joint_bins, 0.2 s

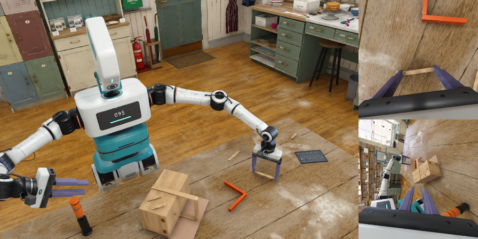R joints 78 64 -58 83 -42 94 -160, 448 -241 1119, -11 83 -54, 9 -53 -84, 28. L joints 80 58 -104 41 -76 71 -78, 491 604 793, 0 0 -100, -86 -50 0, 106. Torso joints 356. Base. Camera 1274 -194 1854, -77 34 -55, 45 89 -8

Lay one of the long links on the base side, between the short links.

128 128 128 128 128 128 128 56 147 141 127 157 116 139 151 191 128 128 128 128
